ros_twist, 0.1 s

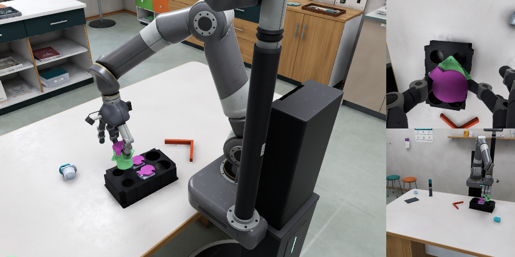R 452 201 194, -12 2 -99, 99 -9 -12, 56, tips 0 -42 176, 30 95 176, 0 38 178, -30 94 176. Base. Camera -377 686 915, 57 -59 -57, -71 -70 1

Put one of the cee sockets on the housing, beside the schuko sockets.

twist: {linear: {x: 0.007, y: -0.228, z: 0.011}, angular: {x: 0.04, y: 0.14, z: -1.29}}
gripper: {position: 0.041}
thumb: {thumb_x: 0.000, thumb_y: 0.000, thumb_z: 0.000}
index: {index_x: 0.000, index_y: 0.000, index_z: 0.000}
middle: {middle_x: 0.000, middle_y: 0.000, middle_z: 0.000}
ring: {ring_x: 0.000, ring_y: 0.000, ring_z: 0.000}
cmd_vel: {linear: {x: 0.000, y: 0.000}, angular: {z: 0.00}}
